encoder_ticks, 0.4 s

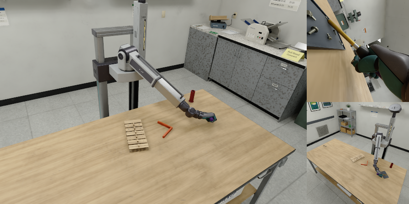R joints -22 65 238 103 -34 -142, 771 421 781, 59 38 -71, 11 83 54, 0, tips 35 65 102, 19 31 73, 5 29 74, -9 26 68, -20 28 67. Torso joints 675. Base. Camera 1591 -749 1815, -69 47 -55, 53 85 6
1795,2787,238,3217,1665,429,0,35,65,102,19,31,73,5,29,74,-9,26,68,-20,28,67,675,0,0,2048

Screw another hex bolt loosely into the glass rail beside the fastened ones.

1794,2787,237,3215,1667,433,0,32,68,101,21,30,68,5,29,74,-9,26,64,-18,29,53,675,0,0,2048
